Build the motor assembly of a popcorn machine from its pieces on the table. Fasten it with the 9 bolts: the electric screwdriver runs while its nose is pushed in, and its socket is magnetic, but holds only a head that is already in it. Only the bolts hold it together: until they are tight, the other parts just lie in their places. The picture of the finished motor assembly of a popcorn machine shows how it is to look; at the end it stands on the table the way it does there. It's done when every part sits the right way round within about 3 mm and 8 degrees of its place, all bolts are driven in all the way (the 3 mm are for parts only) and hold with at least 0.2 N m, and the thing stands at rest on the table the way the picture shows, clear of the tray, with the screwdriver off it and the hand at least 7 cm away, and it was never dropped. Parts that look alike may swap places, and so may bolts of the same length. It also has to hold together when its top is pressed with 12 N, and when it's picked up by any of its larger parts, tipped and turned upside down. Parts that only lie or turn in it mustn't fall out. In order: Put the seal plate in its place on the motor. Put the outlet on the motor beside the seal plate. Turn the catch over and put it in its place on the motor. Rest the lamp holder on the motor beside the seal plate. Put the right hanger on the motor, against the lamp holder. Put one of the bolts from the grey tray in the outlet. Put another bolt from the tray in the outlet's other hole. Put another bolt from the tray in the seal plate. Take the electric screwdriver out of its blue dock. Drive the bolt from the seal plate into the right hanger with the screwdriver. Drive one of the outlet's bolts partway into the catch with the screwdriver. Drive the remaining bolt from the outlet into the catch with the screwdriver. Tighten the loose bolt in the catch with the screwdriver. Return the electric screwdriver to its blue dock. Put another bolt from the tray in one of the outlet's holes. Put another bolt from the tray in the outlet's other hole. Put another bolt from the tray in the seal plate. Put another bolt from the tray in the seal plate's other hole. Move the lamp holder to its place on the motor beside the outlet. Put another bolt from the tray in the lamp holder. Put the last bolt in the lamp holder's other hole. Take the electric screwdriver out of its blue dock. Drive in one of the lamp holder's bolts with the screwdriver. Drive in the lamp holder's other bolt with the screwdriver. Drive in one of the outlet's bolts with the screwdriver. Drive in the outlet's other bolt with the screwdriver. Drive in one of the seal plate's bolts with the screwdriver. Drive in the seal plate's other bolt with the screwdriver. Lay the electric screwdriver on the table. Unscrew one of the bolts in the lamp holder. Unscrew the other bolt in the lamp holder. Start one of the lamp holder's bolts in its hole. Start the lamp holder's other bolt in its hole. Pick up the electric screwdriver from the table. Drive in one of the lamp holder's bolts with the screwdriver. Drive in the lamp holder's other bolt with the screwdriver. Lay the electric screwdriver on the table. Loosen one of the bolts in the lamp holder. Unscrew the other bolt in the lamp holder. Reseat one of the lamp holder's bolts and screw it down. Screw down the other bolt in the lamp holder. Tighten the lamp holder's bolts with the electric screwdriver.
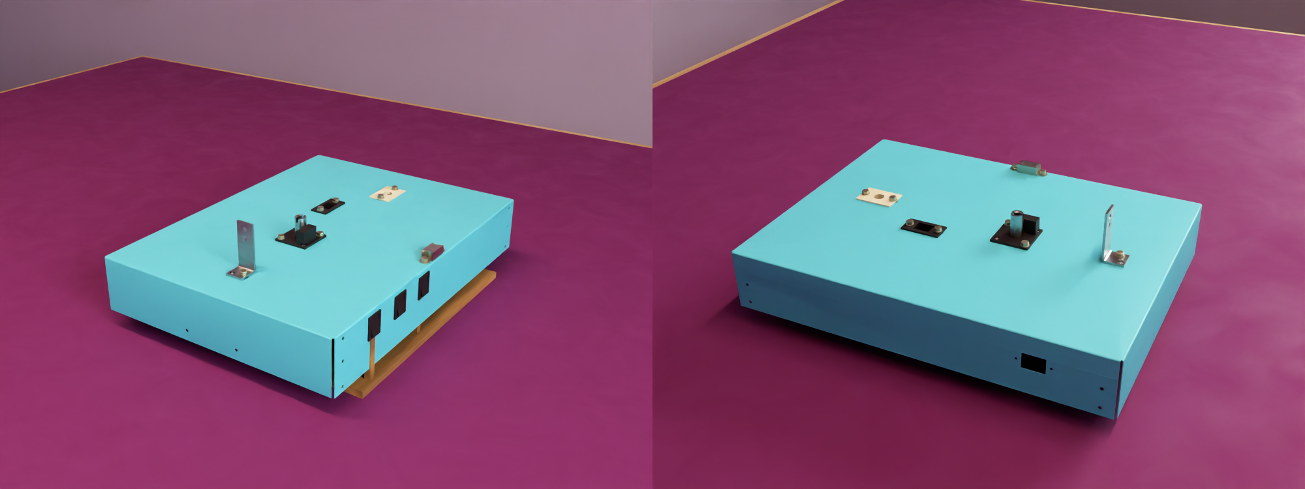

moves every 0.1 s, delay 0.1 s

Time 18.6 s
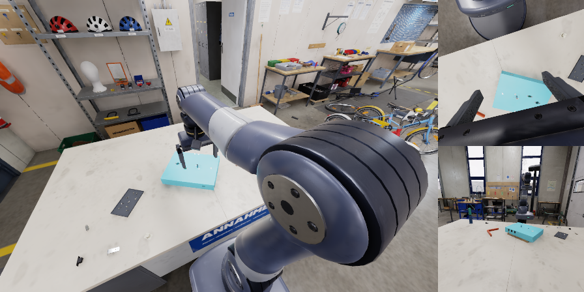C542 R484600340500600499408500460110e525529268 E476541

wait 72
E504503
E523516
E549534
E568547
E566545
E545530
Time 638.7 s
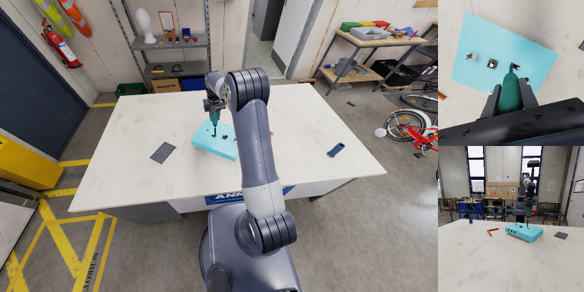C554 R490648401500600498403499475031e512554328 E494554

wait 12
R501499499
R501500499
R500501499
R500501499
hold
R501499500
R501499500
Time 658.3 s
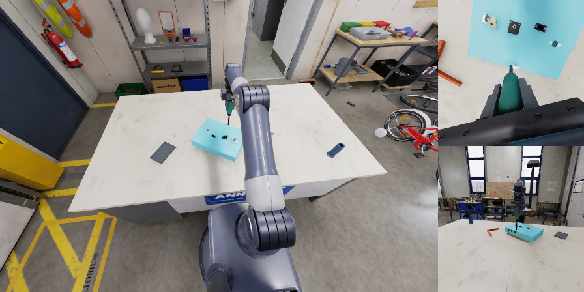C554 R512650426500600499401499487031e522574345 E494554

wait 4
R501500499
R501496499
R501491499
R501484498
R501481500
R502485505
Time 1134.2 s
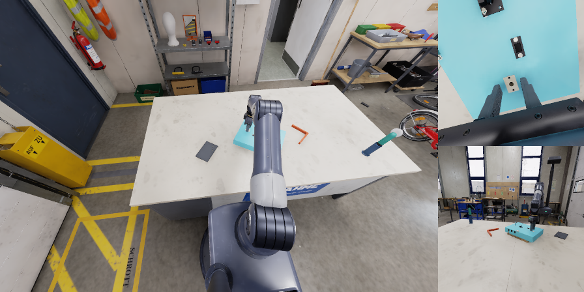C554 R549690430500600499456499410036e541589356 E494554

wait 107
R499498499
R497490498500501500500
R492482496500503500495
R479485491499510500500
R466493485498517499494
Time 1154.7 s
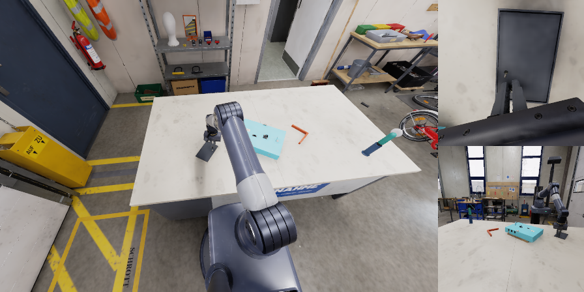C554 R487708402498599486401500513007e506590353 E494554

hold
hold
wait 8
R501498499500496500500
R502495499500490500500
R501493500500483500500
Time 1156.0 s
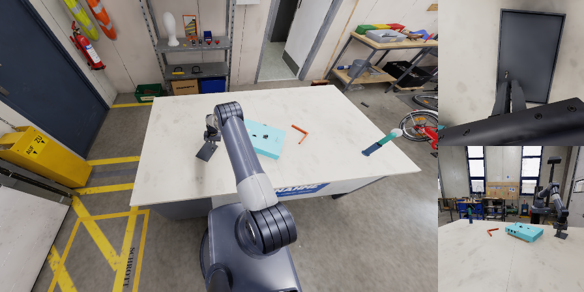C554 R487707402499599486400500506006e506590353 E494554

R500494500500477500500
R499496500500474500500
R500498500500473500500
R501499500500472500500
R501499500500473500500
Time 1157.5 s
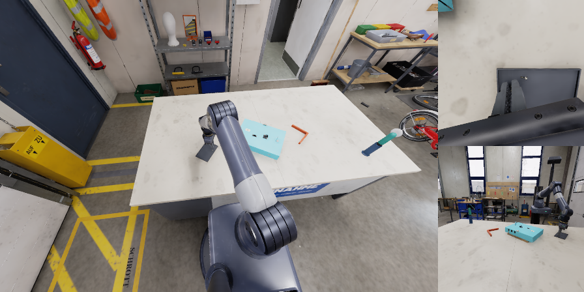C554 R487706403514599498491499400006e500586350 E494554

R499500500500473500500
R499499500500473500500
R500499500500473500500
R500499500500473500500
R500501499500476500500
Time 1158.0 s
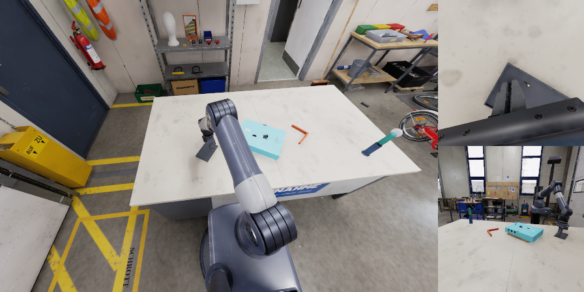C554 R486706404513599505542499409006e500584349 E494554

R500503499500481500500
R500504499500488500500
R501501499500495501500
hold
R501499500
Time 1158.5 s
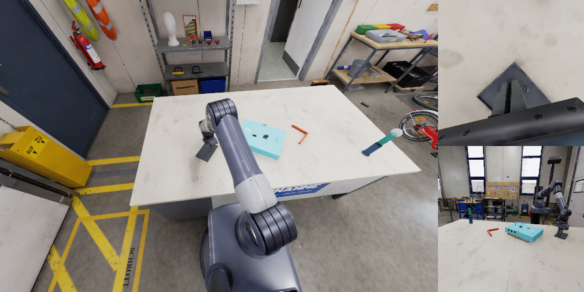C554 R488709402511599507558499419006e502586346 E494554

R500500500500500500500
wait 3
R501499499
R501500499
R501501500
R500502501
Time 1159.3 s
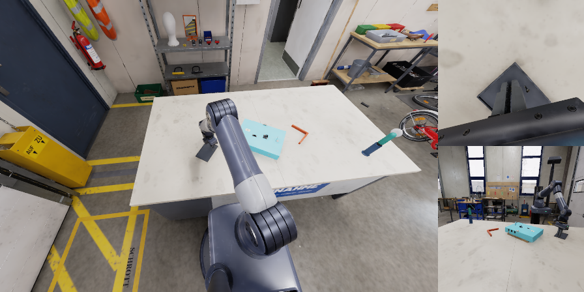C554 R486708404511599507559499419006e500585349 E494554

hold
R501499499
hold
hold
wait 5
R500499499500500500506
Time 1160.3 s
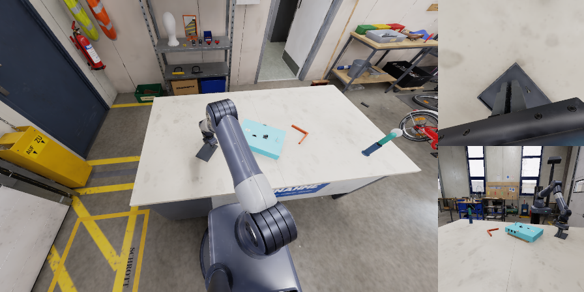C554 R486708404511599507559499419006e500585349 E494554

hold
hold
R501499500
hold
hold
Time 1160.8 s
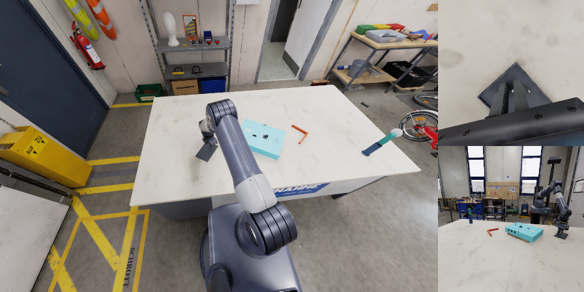C554 R485708404511599507559499419012e500585349 E494554

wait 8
R501499499501500500505
R500492498503500496500
R499485498506500492507
R498485497510500486500
R498488497513500481500
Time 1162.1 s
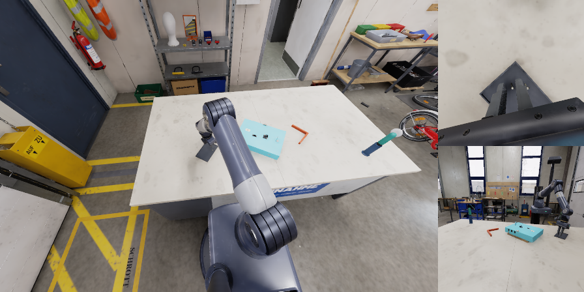C554 R485703404524596516559499419019e495582345 E494554

R498491497516500479500
R499492496517500478500
R498492497517500477500
R496492497517500477505
R495495495517500477500
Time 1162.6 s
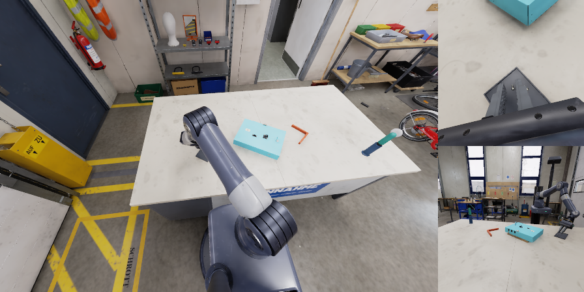C554 R486701401556573539558499419020e484588338 E494554

R495497495517500478500
R499503497511500485497
R504510501504500494500
R505509502501500498500
R503503500
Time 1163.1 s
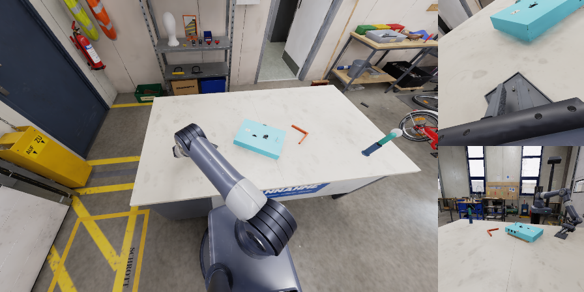C554 R485703400572547551558499418021e474604334 E494554

hold
hold
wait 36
R501499499500500500494
R502501500
R502502501501501500494
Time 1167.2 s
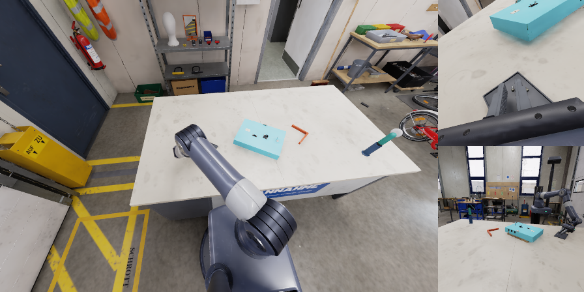C554 R486703400572546551558499419015e474605334 E494554

R503503501
R503503501500501500500
R503502502
R502502502
R502502501500501500500
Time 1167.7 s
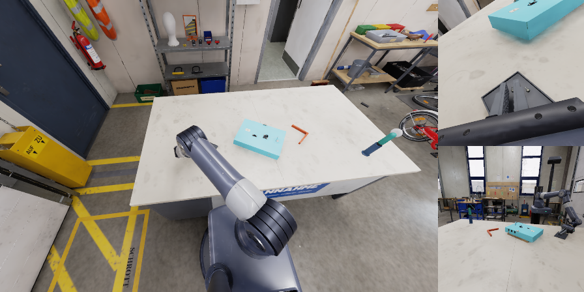C554 R487705401573546550557499418011e475608335 E494554

R502502501
R503503500
R503504499500501501500
hold
R501501499
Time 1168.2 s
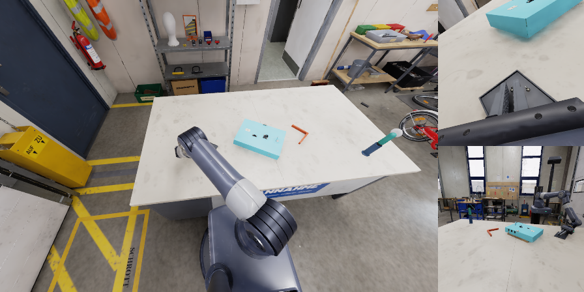C554 R487707402574546549555500417011e475610336 E494554

R501501499
hold
R500500500
hold
R501501499
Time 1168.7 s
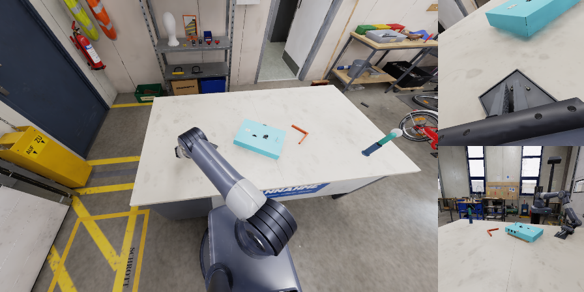C554 R487707402574546549555500417011e475611336 E494554

R501502498
R501499499
hold
hold
hold
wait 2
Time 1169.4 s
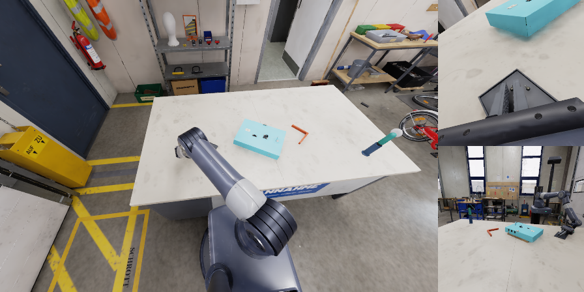C554 R487707402574546549555500417011e475611336 E494554

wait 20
R501499499500500500497
R501499499500500500497
R501499499500500500497
hold
hold
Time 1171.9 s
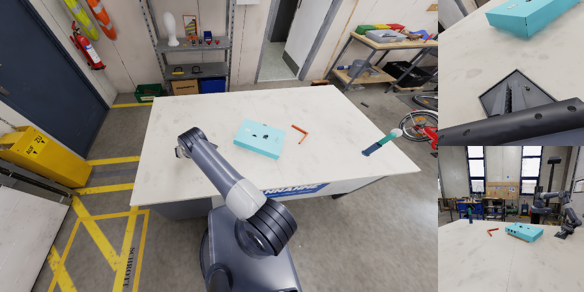C554 R487707401574546549555499417006e475610336 E494554

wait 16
R500498499
R501490500
R502480500501501501500
R506471502502505505500
R512466504502509509500
R521465505503513513500
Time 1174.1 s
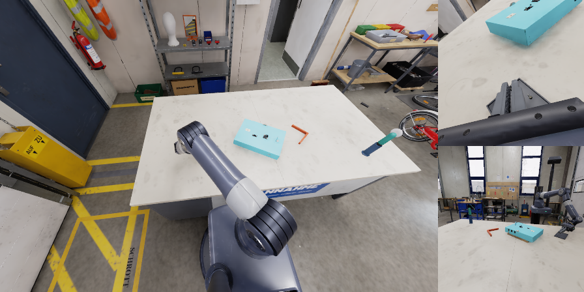C554 R490696403574551545549505413006e478598336 E494554

R528467504505517516500
R532472506505519517500
R532478507505518518500
R532483507505519518500
R530488506505519518500
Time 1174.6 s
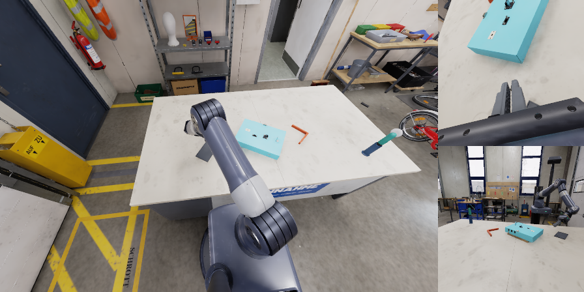C554 R506682406566570526512524404006e494579340 E494554

R529491506505518518500
R528493506505518518500
R527494507505518518500
R528495509505519518500
R529498509505519518500
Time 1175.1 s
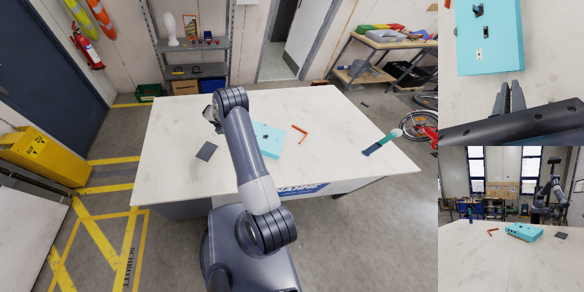C554 R517678412548587515473531409006e506569344 E494554

R529500509505518518500
R529500510505518518500
R530500510505518518500
R530501511505518518500
R530501513505518518500
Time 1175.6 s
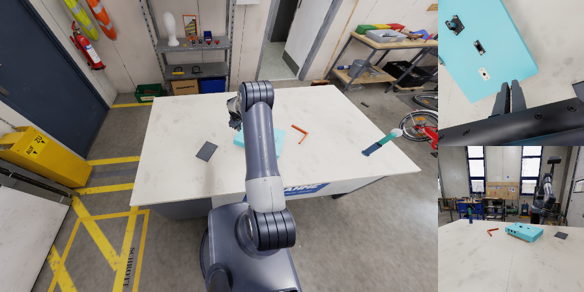C554 R533678418520597512434522428006e524566346 E494554

R531503513505518518500
R532504512505517517500
R530505512505514514500
R527506511504511511500
R516510507502507507500
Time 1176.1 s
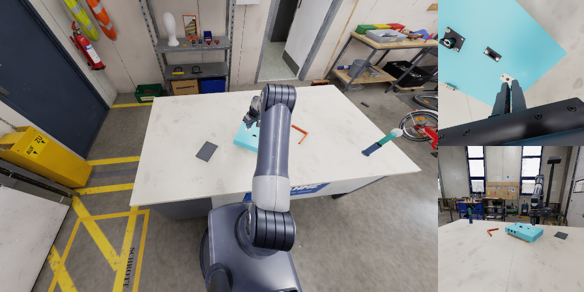C554 R550681426493598519411502455006e544571349 E494554

R507512504501504504500
R501508502
R501502500
hold
hold
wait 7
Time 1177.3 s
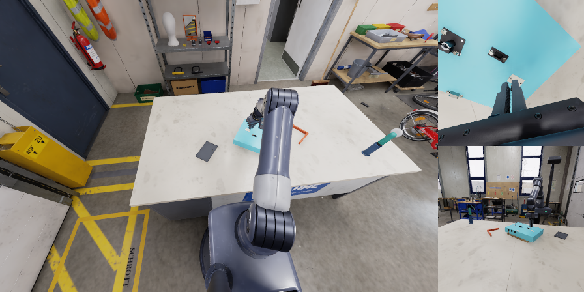C554 R552685427490598520409499458006e546575350 E494554

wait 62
R500500498
R500503497
R500505498
R500505499
R500505499
R500504499
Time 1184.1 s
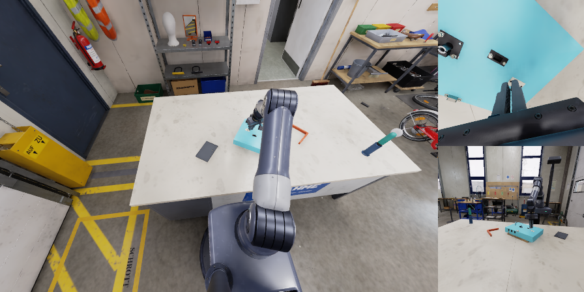C554 R552687427490598520409499458006e547576350 E494554

R500504499
R500503499
R500503499
R500503499
R501502499
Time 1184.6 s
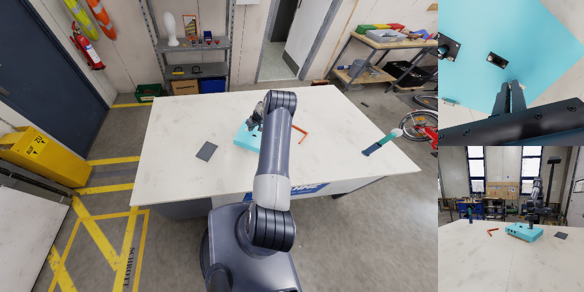C554 R552690427490598520409499458006e547577351 E494554

hold
hold
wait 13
R500500500
hold
hold
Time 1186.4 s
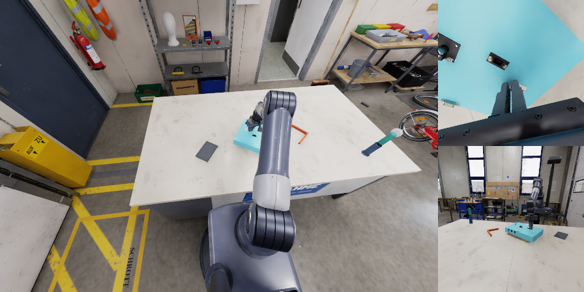C554 R552690427490598520409499458006e547578351 E494554

R500500499
R500502499
R500503499
hold
R501500500
hold
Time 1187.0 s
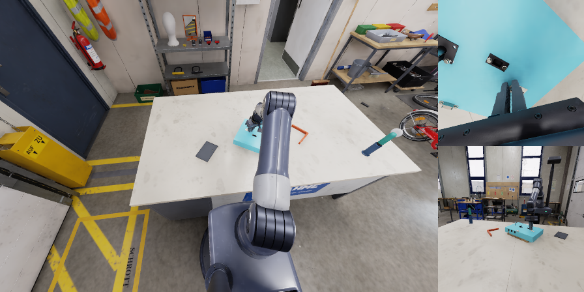C554 R552692427490598520409499458006e547579352 E494554

R500500499
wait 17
R500501500
hold
R499501500
hold
R498501499
R499501498
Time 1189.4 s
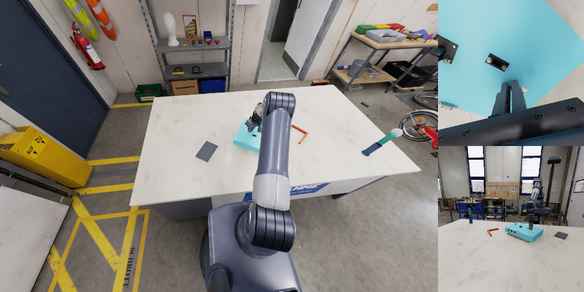C554 R552692427490598520409499458006e547579352 E494554

hold
R500501497
R501501498
hold
R501501499
R500501500
hold
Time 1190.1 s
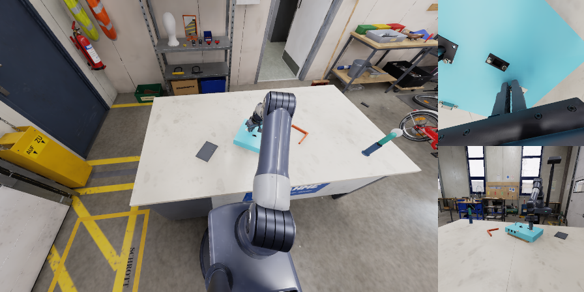C554 R552692427490597520409499458006e547579352 E494554

R499500500
hold
R500500499
hold
hold
hold
R500499499
hold
hold
hold
hold
hold
hold
hold
hold
hold
hold
hold
hold
hold
hold
R500500499
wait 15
R500500499500500500511
hold
hold
hold
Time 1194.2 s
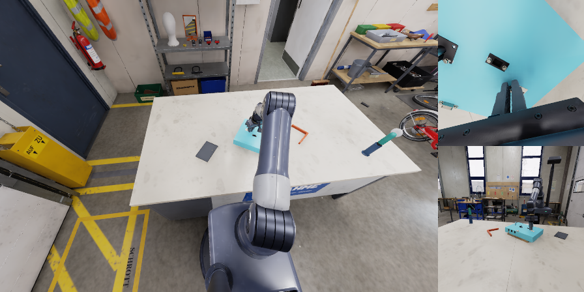C554 R552692427490597520409499458006e547579352 E494554

hold
hold
hold
hold
hold
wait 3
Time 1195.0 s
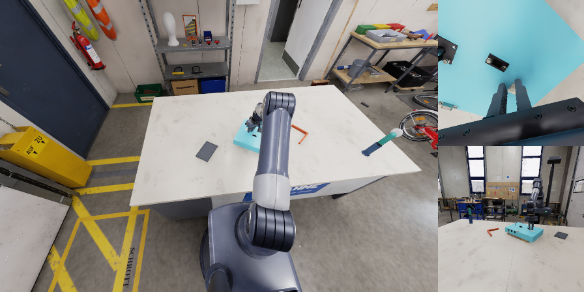C554 R552692427490598520409499458017e547579352 E494554

hold
hold
hold
hold
hold
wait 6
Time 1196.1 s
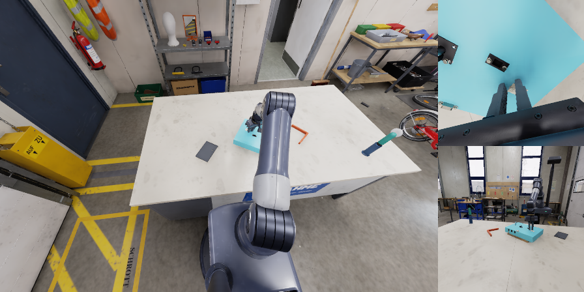C554 R552692427490598520409499458017e547579352 E494554

hold
hold
hold
hold
hold
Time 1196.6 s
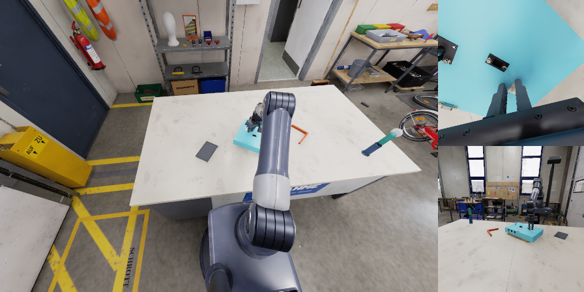C554 R552692427490598520409499458017e547579352 E494554

hold
hold
hold
hold
hold
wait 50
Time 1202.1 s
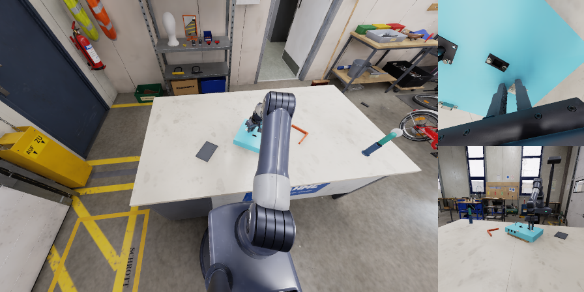C554 R552692427490598520409499458017e547579352 E494554

hold
hold
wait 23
R500496499
R498488498
R492483496500498499503
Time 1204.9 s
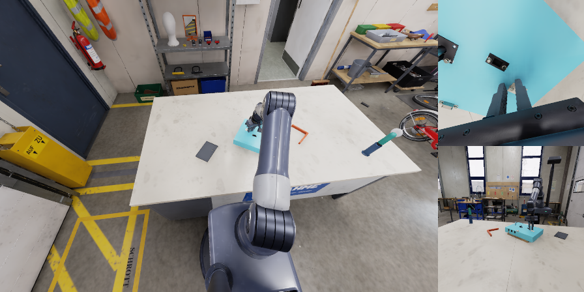C554 R552690427490598520409499458017e547577351 E494554

R480485491499496499500
R468489486498494498505
R460493482497491498500
R456496479496490498504
R456498477496490497500
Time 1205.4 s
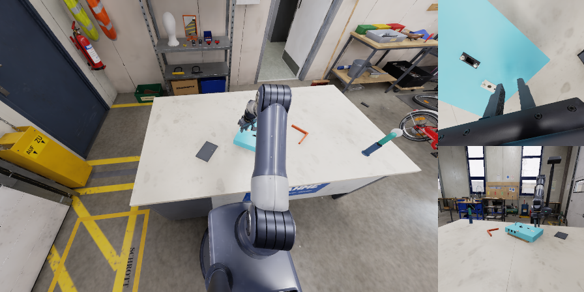C554 R534685419491599515415501447029e536569348 E494554

R456499476497489497500
R457500476497488497500
R457502477496488497500
R456505479496488497500
R457509480496489498500
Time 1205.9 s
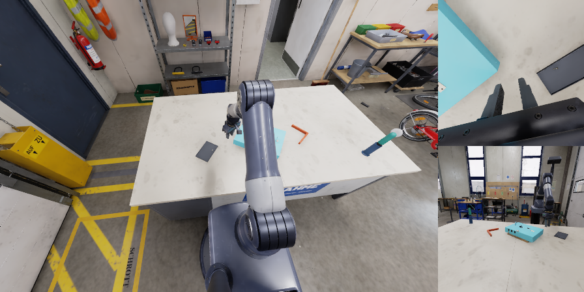C554 R512685408495600507428502431029e524565346 E494554

R457513481496489498500
R460517482497490498500
R465520484497492498500
R473520488498493498500
R481521491499495499500
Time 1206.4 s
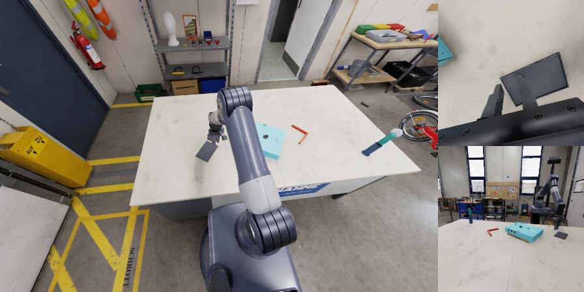C554 R490696398500600500443500418029e507572346 E494554

R487521492499497500500
R493518495
R497512498
R500506498
hold
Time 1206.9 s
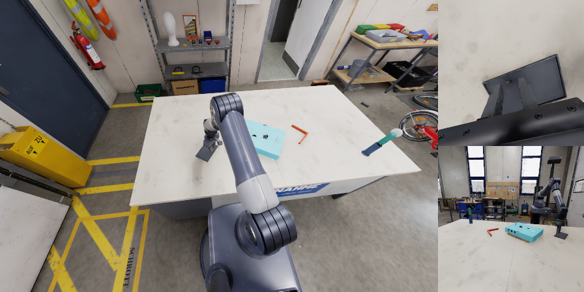C554 R486704396500600499445499416029e504578348 E494554

hold
hold
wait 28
R500500500500500500494
R500501501500504500500
R501502501500507500500
